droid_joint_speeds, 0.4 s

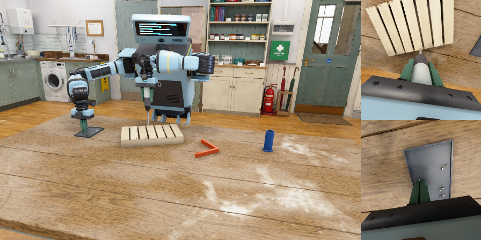R joints 100 54 -83 96 78 -82 38, 523 -325 15, 0 0 -100, -6 100 0, 2. L joints 128 17 -89 107 99 -92 92, 418 13 192, 0 1 -100, 1 -100 -1, 35. Torso joints 371. Base. Camera 1623 489 491, -93 -22 -31, -24 97 2

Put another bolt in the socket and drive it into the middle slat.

[0.00, 0.00, 0.00, 0.00, 0.00, 0.00, 0.00, 1.00, -0.01, 0.03, 0.00, -0.01, -0.01, -0.01, -0.04, 0.77, 0.000, 0.000, 0.000, 0.000]
